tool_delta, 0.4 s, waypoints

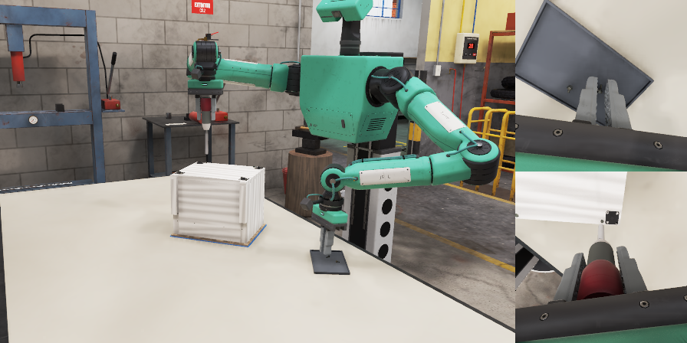R -168 198 1567, 1 100 0, -100 1 5, 36. L 202 528 1244, -6 100 -3, -41 0 91, 10. Base. Camera 559, 0 24 97, 100 -2 0

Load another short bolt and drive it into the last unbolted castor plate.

R500500499500500499491 L500500503500500500501 B500500500
